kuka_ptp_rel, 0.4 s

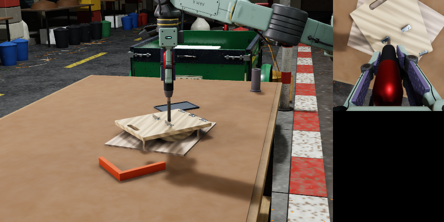R joints -62 104 80 81 78 102 -40, 760 192 195, 0 1 -100, 31 -95 -1, 29. Torso joints 610. Base. Camera 386 1511 483, 27 -92 -28, -96 -27 -2

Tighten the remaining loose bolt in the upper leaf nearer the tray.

PTP_REL {A1 0.31, A2 0.86, A3 -0.52, A4 -0.94, A5 -0.61, A6 0.79, A7 0.34}
GRIP(15.0)
